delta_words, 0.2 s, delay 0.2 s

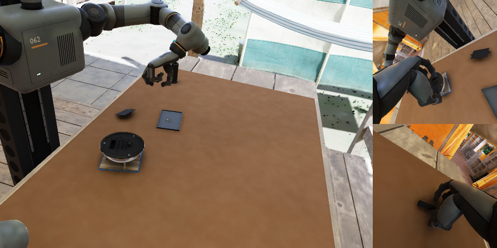R -330 709 242, 0 100 0, -55 0 -83, 13, tips 17 26 108, 26 67 109, 6 44 75, -13 40 66. L -56 500 992, 0 96 -26, 98 6 20, 13, tips 17 -25 108, 26 -67 109, 6 -44 75, -13 -40 67. Base. Camera 1478, 6 55 83, 99 -10 0

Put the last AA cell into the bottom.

R left 1 down 6 cw 1 close 1t500500500i500499500m500500500r500500499 L right 0 open 1t500499500i499500500m500500499r500500499 B500500500
